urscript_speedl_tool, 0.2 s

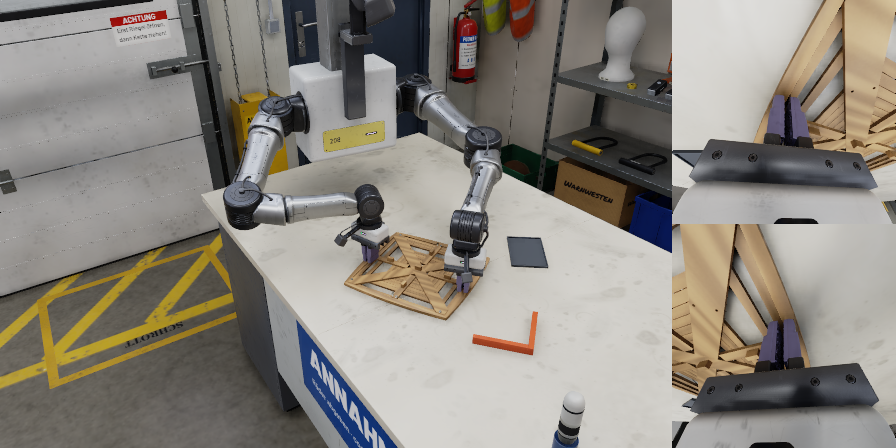R 44 870 1295, 0 100 0, -74 0 67, 5. L 272 870 1142, 0 100 0, -94 0 35, 5. Base. Camera 896, -3 51 86, 100 6 0

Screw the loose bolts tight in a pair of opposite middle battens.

speedl(in_tool([0.000, 0.009, 0.001, 0.00, 0.00, 0.68]), a=5) # right
rq_move(239) # right
speedl(in_tool([-0.005, 0.027, 0.001, 0.00, 0.00, 1.71]), a=5) # left
rq_move(239) # left
set_base([0.000, 0.000, 0.00])
